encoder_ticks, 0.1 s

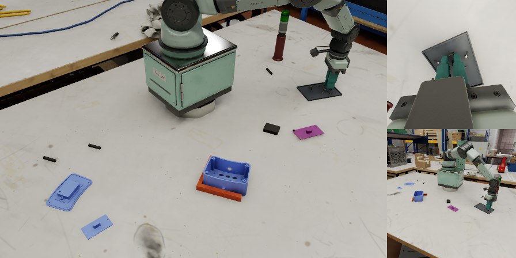R joints -42 72 34 75 -47 46 37, 276 478 31, 0 0 -100, 81 -59 0, 11. Camera 875 -688 816, -59 48 -65, 63 78 0
1566,2873,2432,2905,1509,2575,2464,11

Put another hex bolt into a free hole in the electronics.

1568,2868,2429,2919,1507,2566,2470,11
